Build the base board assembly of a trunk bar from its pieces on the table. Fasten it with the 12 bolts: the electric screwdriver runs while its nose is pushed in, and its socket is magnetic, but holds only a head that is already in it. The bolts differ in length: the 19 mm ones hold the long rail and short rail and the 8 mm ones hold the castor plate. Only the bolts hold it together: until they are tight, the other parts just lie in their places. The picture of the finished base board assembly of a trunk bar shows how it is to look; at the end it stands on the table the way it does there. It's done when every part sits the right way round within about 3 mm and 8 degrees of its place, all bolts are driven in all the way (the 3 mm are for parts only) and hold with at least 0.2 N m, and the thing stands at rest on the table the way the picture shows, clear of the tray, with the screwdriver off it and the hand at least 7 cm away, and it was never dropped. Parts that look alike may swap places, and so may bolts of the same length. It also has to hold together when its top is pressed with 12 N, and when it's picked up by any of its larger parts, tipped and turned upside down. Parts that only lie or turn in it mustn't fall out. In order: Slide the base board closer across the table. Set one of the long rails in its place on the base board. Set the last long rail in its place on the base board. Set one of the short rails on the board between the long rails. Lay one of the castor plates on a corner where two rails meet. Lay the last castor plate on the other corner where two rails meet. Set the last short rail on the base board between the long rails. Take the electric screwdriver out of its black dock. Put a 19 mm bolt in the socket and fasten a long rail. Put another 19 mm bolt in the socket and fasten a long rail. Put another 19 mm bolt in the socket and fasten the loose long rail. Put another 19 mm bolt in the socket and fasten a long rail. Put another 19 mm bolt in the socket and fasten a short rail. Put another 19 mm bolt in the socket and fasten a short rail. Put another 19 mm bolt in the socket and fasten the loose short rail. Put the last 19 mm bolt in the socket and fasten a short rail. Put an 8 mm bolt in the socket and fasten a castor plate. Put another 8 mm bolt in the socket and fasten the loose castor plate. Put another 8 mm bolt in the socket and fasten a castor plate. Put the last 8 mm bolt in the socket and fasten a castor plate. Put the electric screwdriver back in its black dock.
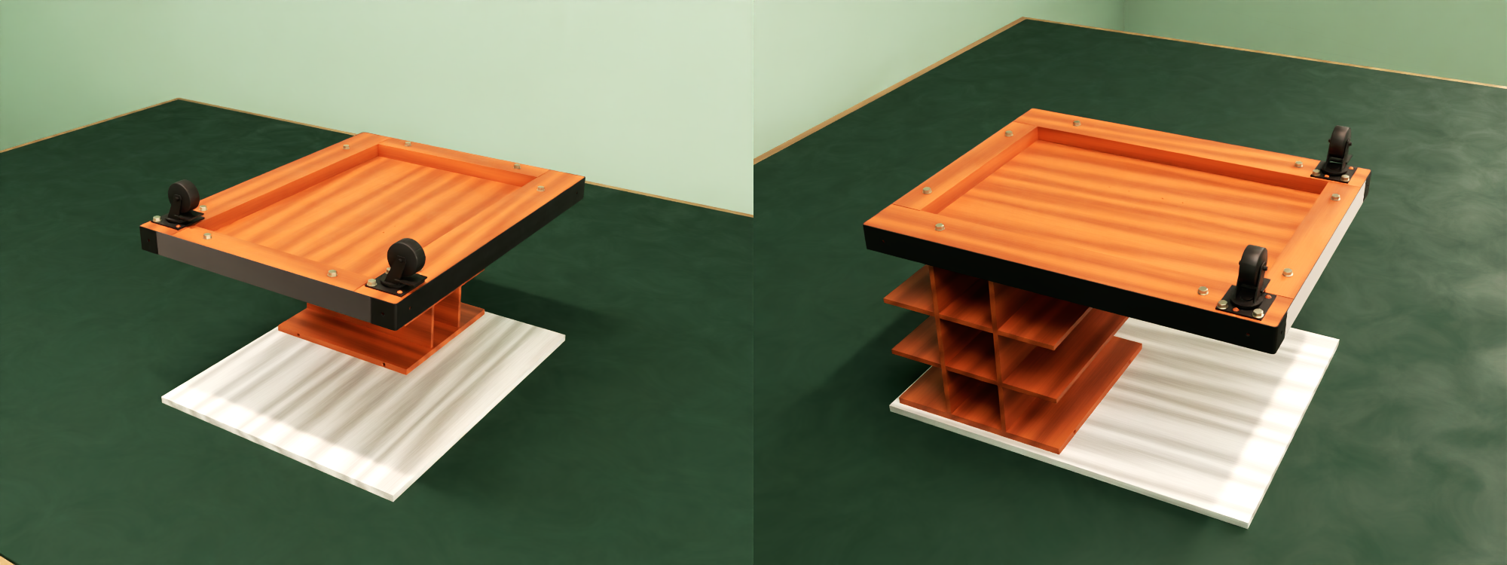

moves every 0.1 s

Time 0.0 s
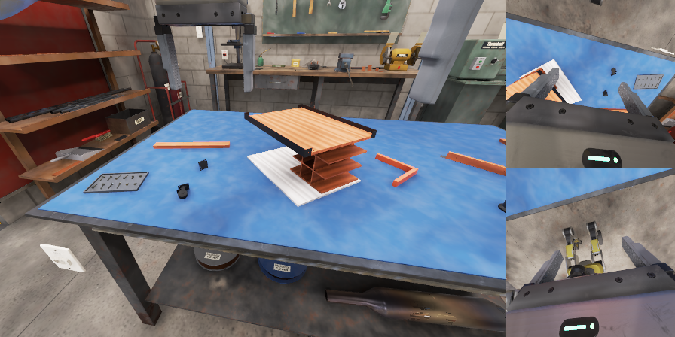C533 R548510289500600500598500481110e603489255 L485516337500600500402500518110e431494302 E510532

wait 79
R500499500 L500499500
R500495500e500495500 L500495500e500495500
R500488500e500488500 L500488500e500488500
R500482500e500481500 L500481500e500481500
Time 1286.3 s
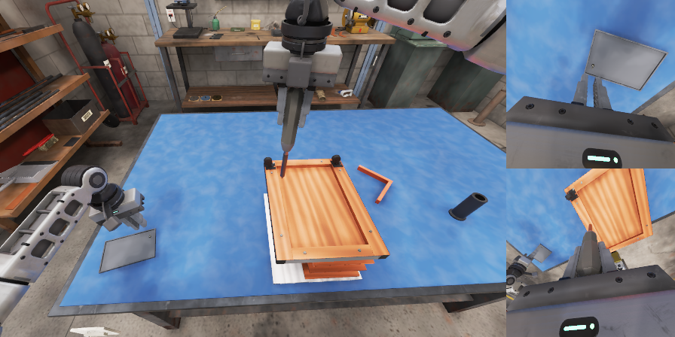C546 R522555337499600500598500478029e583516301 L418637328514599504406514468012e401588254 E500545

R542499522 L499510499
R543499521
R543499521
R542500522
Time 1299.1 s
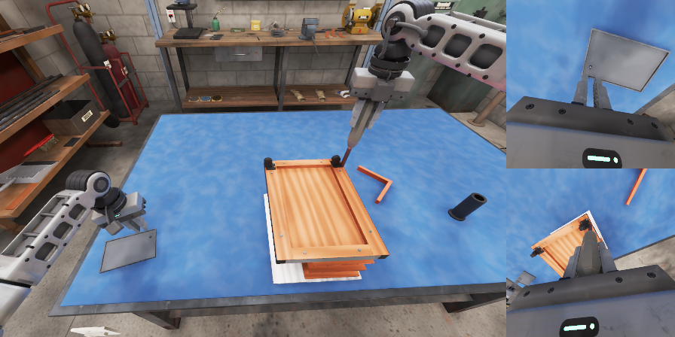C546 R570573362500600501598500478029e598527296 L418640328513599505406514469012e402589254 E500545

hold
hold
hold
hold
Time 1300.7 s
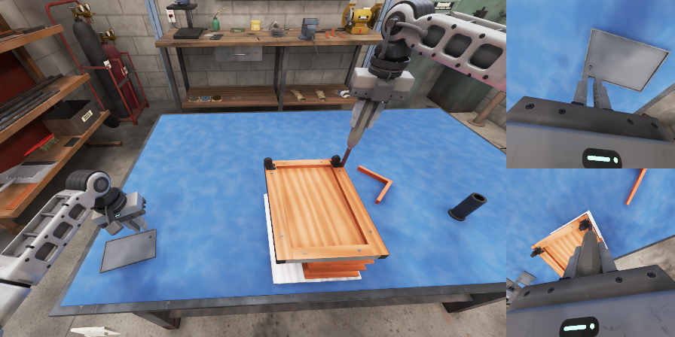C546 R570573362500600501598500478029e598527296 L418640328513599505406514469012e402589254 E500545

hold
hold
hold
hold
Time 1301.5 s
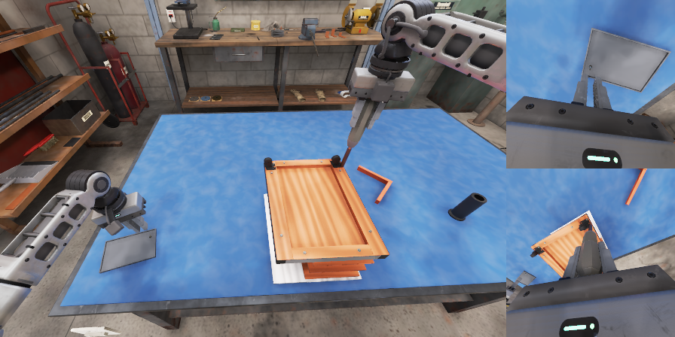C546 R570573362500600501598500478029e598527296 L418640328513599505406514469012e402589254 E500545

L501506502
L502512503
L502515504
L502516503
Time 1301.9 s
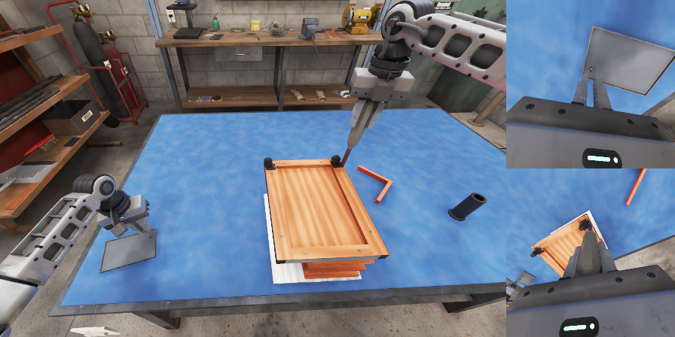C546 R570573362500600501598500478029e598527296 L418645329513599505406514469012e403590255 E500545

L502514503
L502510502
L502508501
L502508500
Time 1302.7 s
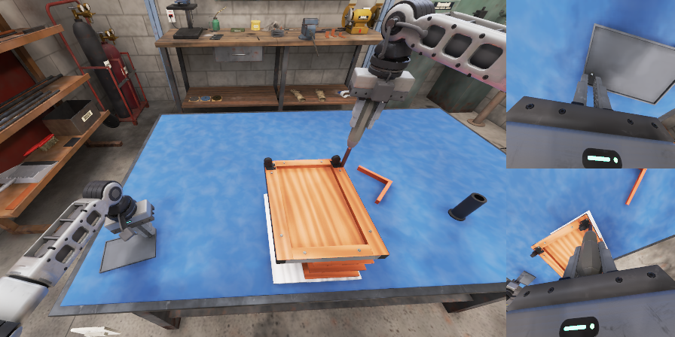C546 R570573362500600501598500478029e598527296 L419651329513599505406514469012e406591255 E500545

hold
hold
hold
hold
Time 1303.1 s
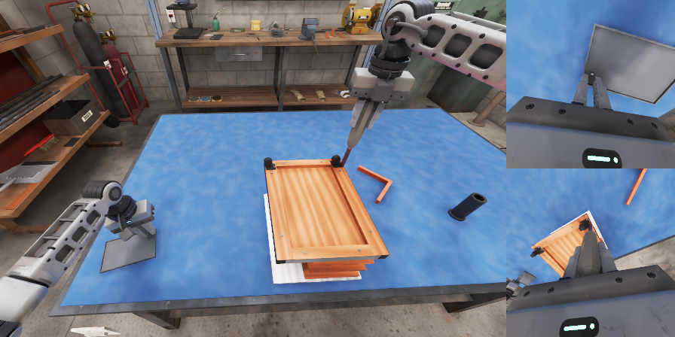C546 R570573362500600501598500478029e598527296 L419651329513599505406514469012e405591255 E500545

hold
hold
hold
hold
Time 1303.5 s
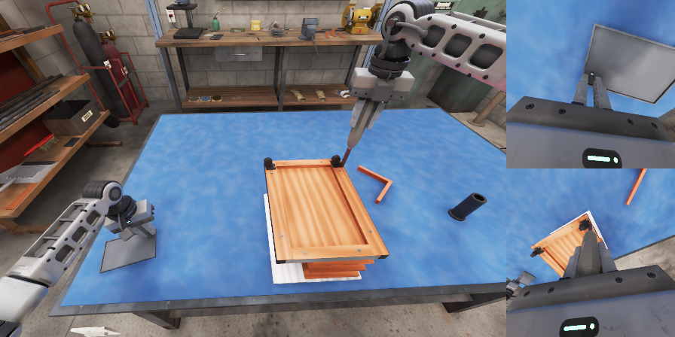C546 R570573362500600501598500478029e598527296 L419651329513599505406514469012e405591255 E500545

hold
hold
hold
hold
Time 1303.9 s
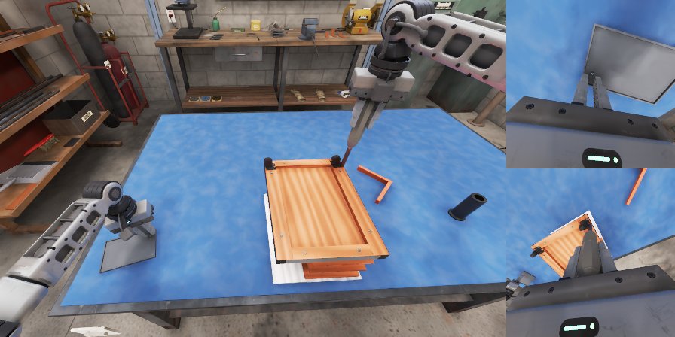C546 R570573362500600501598500478029e598527296 L419651329513599505406514469012e405591255 E500545

hold
hold
hold
L500500501500500500495
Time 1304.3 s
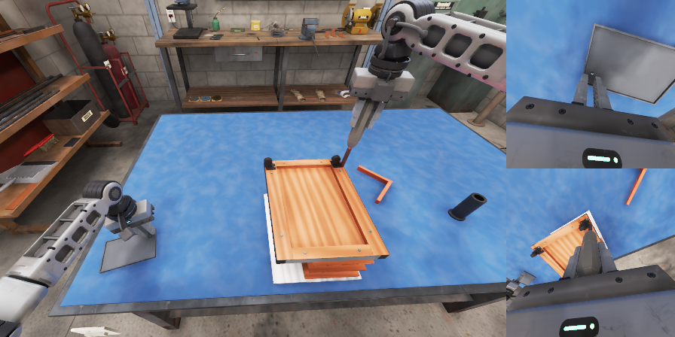C546 R570573362500600501598500478029e598527296 L419651329513599505406514469012e405591255 E500545

hold
hold
hold
L500500499
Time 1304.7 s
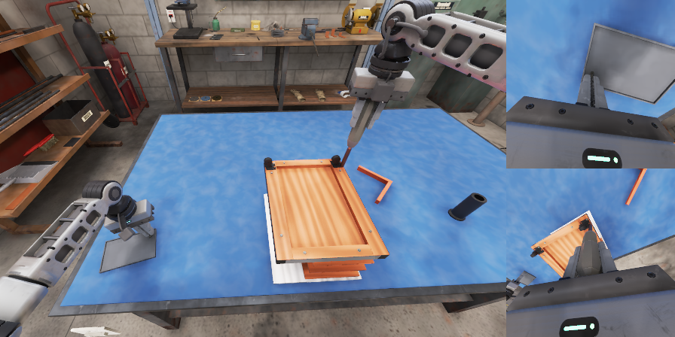C546 R570573362500600501598500478029e598527296 L419650329513599505406514469004e405591255 E500545

L499500498
L499501498
hold
L500501500498500504500
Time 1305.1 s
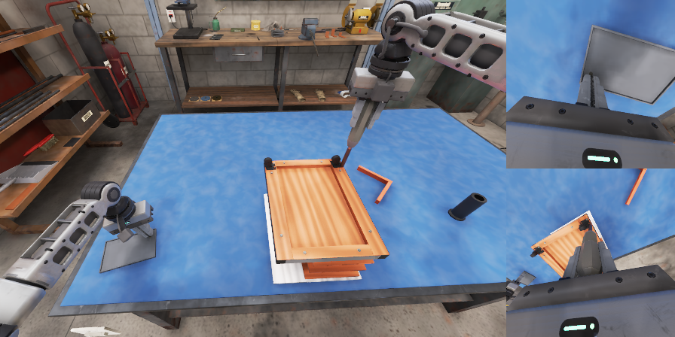C546 R570573362500600501598500478029e598527296 L419650329513599505406514469004e405591255 E500545

L501502500496500511500
L501503500496500512500
L500504500498500507500
L500505500
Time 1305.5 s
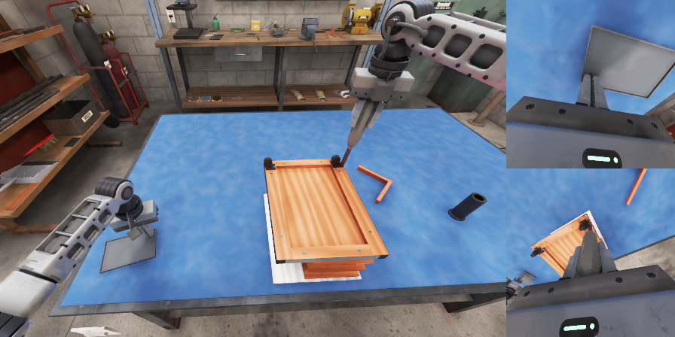C546 R570573362500600501598501478029e598527296 L419650329500600501405501469004e406591258 E500545

hold
hold
hold
hold
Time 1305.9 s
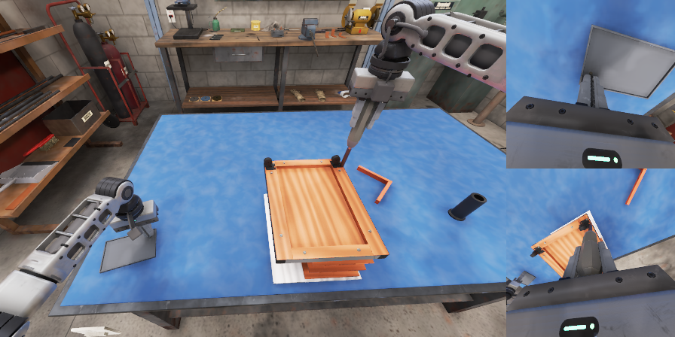C546 R570573362500600501598501478029e598527296 L419650329500600501405500469004e406591258 E500545

hold
hold
hold
hold
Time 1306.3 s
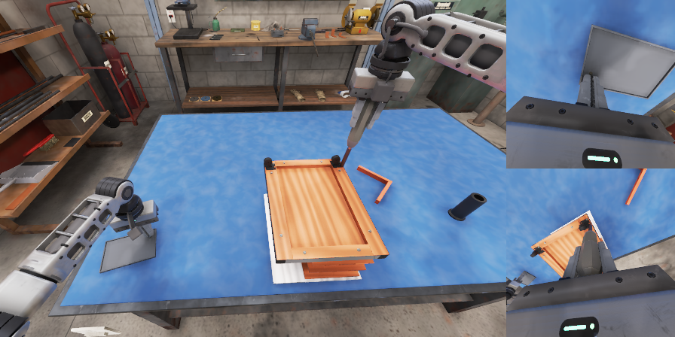C546 R570573362500600501598501478029e598527296 L419650329500600501405500469004e406591258 E500545

hold
L500505500
L500506500
L501507500
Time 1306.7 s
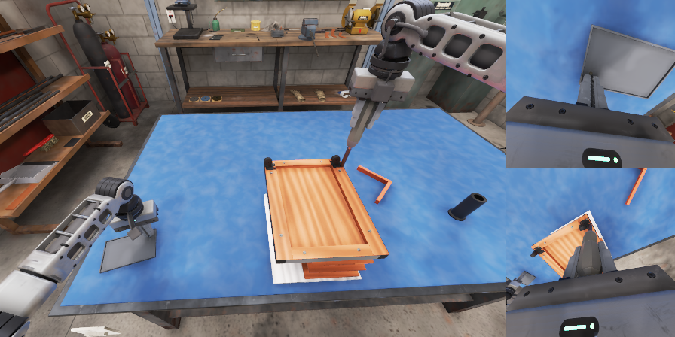C545 R570573362499600501598501478029e598527296 L419651329500600501405500469004e406591258 E500545

R500508501
L500507500499499500497
hold
hold
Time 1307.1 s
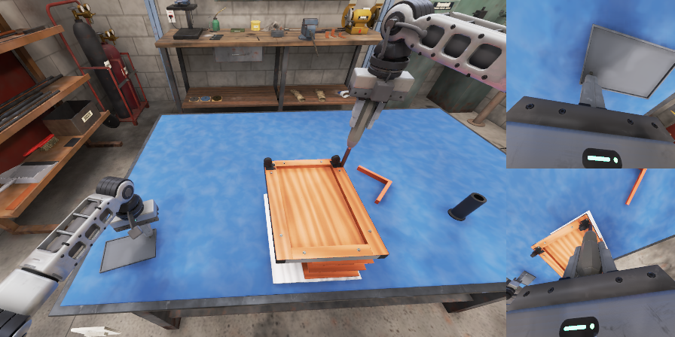C545 R570573362500600501598500478029e597527296 L419651329500600500405500468000e407591258 E500545

hold
hold
hold
hold
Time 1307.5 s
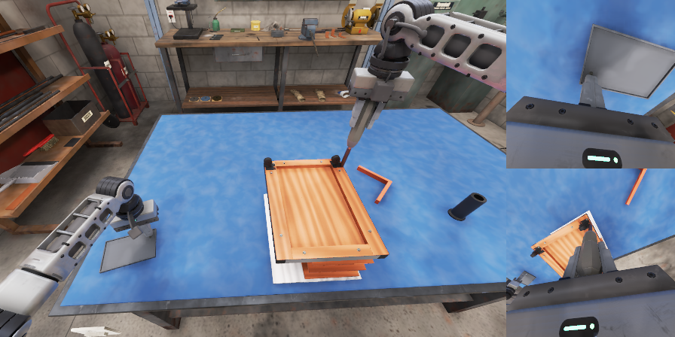C545 R570573362500600501598500478029e597527296 L419651329500600500405500468000e407591258 E500545

hold
hold
hold
hold
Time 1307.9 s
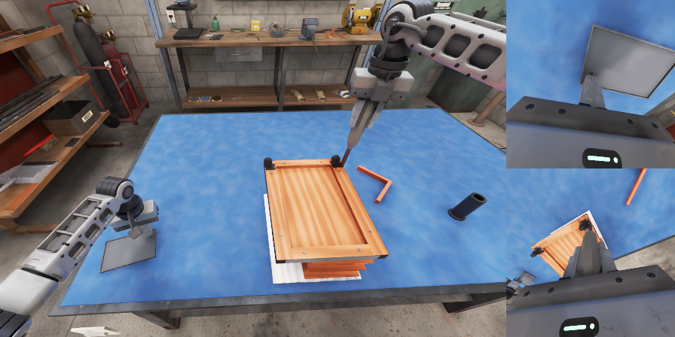C545 R570573362500600501598500478029e597527296 L419651329500600500405500468000e407591258 E500545

hold
hold
hold
hold
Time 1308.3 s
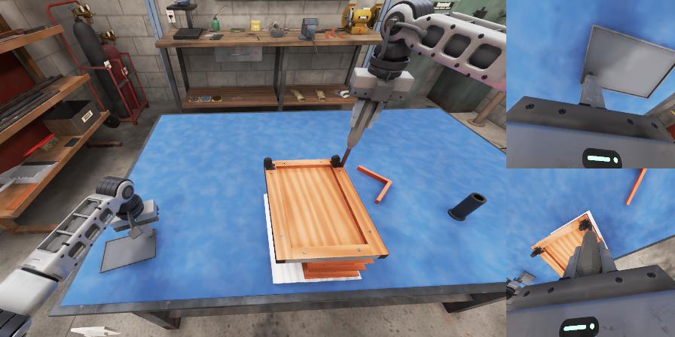C545 R570573362500600501598500478029e597527296 L419651329500600500405500468000e407591258 E500545

L501507499500500500514
L501507499500500500512
hold
hold
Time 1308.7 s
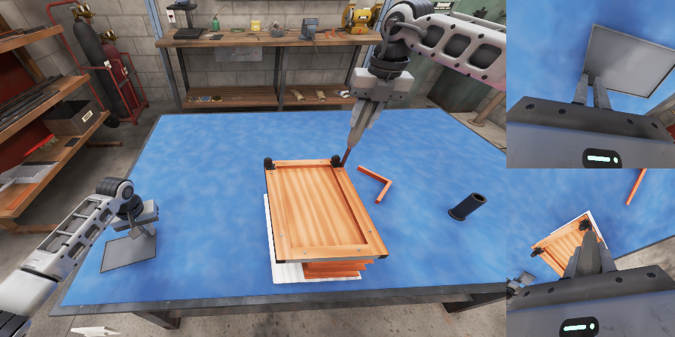C545 R570573362500600501598500478029e597527296 L419651329500600501405501468012e407591258 E500545

hold
hold
hold
hold
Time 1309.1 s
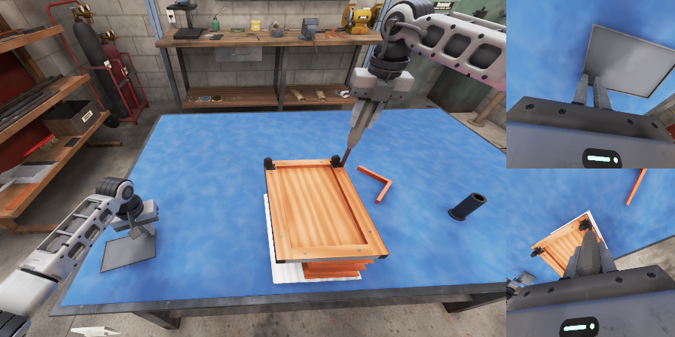C545 R570573362500600501598500478029e597527296 L419651329500600501405501468012e407591258 E500545

hold
hold
hold
hold
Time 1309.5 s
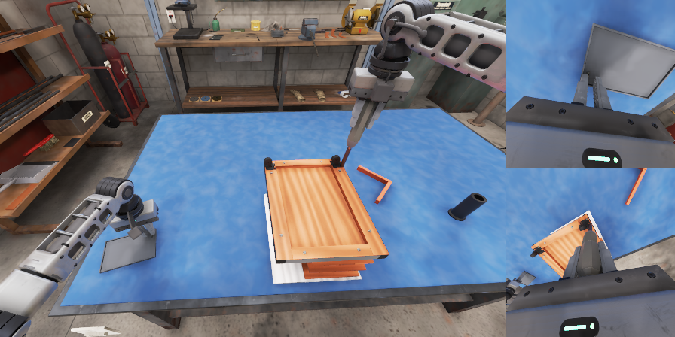C545 R570573362500600501598500478029e597527296 L419651329500600501405501468012e407591258 E500545

hold
hold
hold
L501506499
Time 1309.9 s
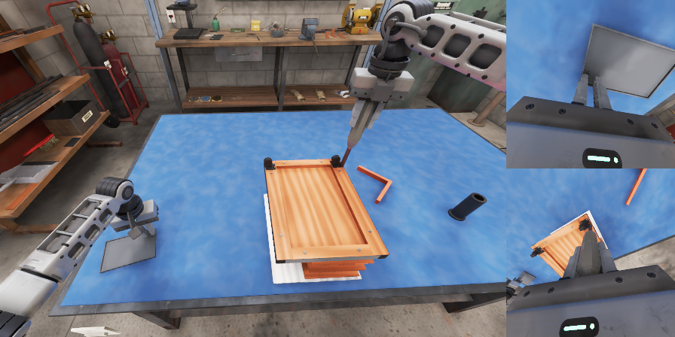C545 R570573362500600501598500478029e597527296 L419651329500600501405501468012e407591258 E500545

L500501499500500499500
L500492499501500497500
R501509500 L498482499502500494500
L498474500502500492500
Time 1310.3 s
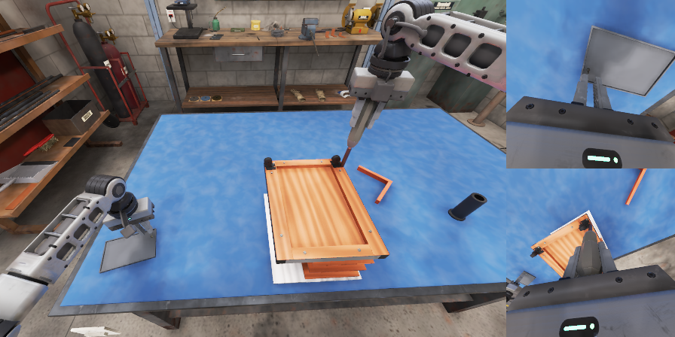C546 R570573362500600500598500478029e597527296 L418645328506600503406507468012e405590256 E500545

R501508500 L498477501502500493500
L499484501501501495500
R501509500 L499491501501501497500
hold
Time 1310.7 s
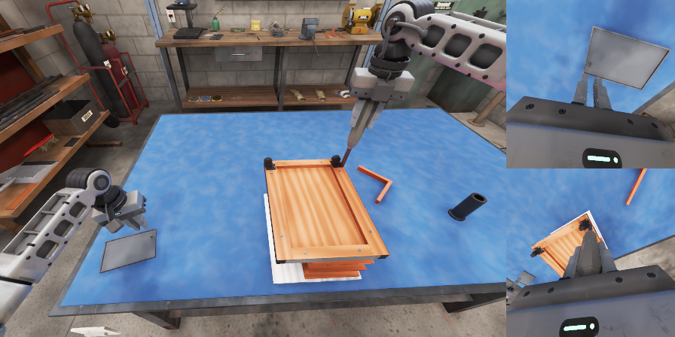C546 R570573362500600500598500478029e598527296 L418639329513599505406514469012e402589255 E500545

hold
hold
hold
hold
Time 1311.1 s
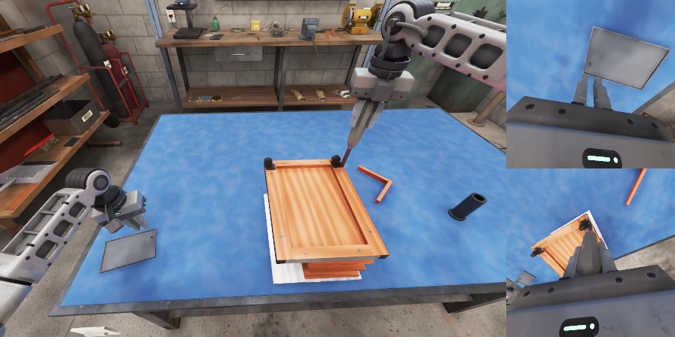C546 R570573362500600501598500478029e598527296 L418639329513599505406514469012e402589255 E500545

hold
hold
hold
hold
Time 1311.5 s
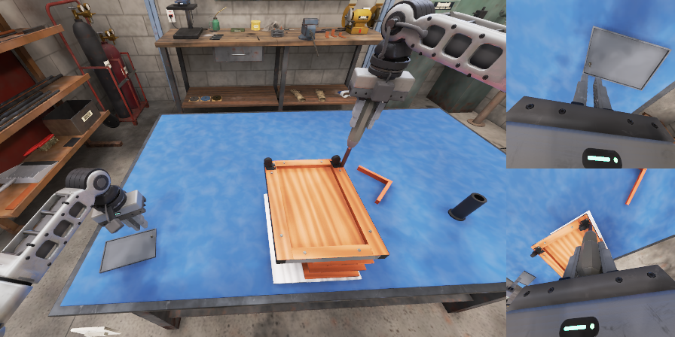C546 R570573362500600501598500478029e598527296 L418639329513599505406514469012e402589255 E500545

hold
hold
hold
hold
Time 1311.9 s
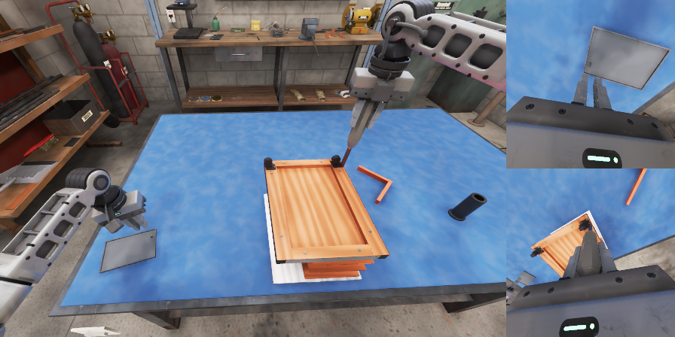C546 R570573362500600501598500478029e598527296 L418639329513599505406514469012e402589255 E500545

hold
hold
hold
hold
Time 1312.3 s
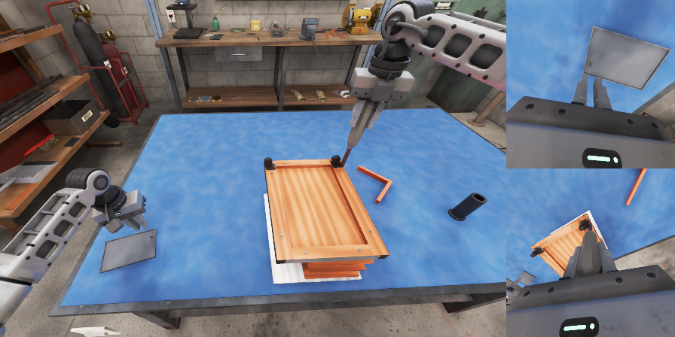C546 R570573362500600501598500478029e598527296 L418639329513599505406514469012e402589255 E500545

hold
hold
hold
hold
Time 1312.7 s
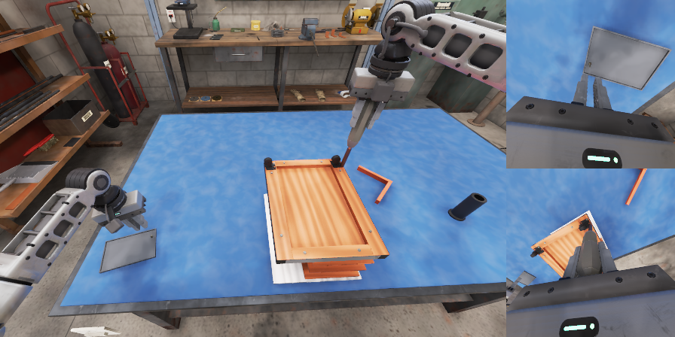C546 R570573362500600501598500478029e598527296 L418639329513599505406514469012e402589255 E500545

hold
hold
hold
hold
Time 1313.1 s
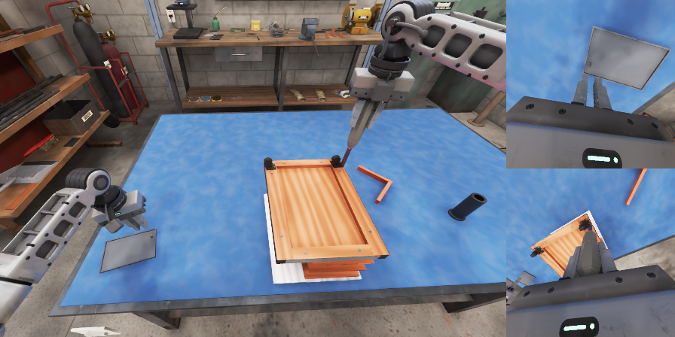C546 R570573362500600501598500478029e598527296 L418639329513599505406514469012e402589255 E500545

hold
hold
hold
hold
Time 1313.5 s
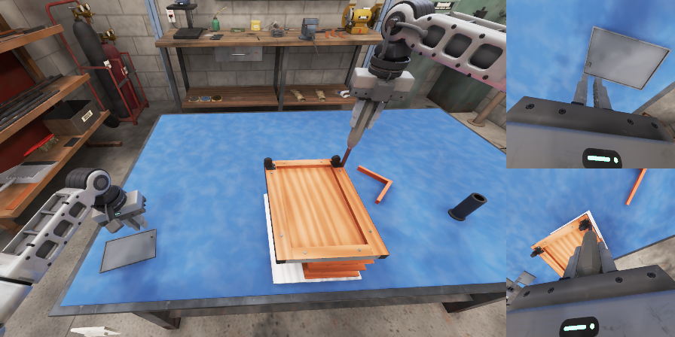C546 R570573362500600501598500478029e598527296 L418639329513599505406514469012e402589255 E500545

hold
hold
hold
hold
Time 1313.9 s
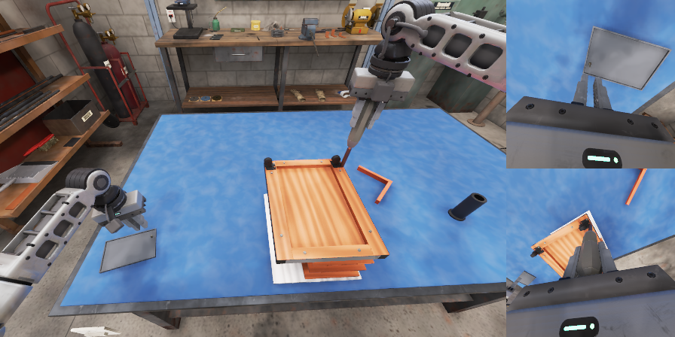C546 R570573362500600501598500478029e598527296 L418639329513599505406514469012e402589255 E500545

hold
hold
hold
hold
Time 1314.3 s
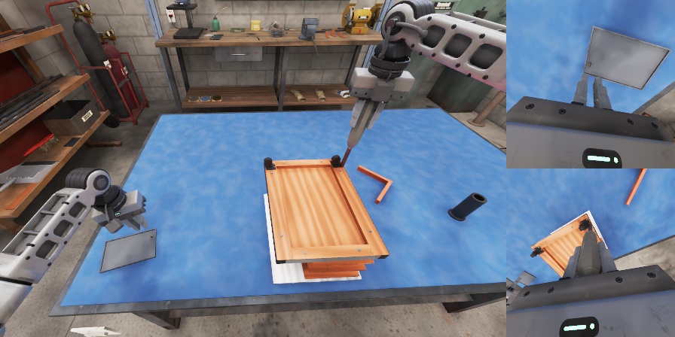C546 R570573362500600501598500478029e598527296 L418639329513599505406514469012e402589255 E500545

hold
hold
hold
hold
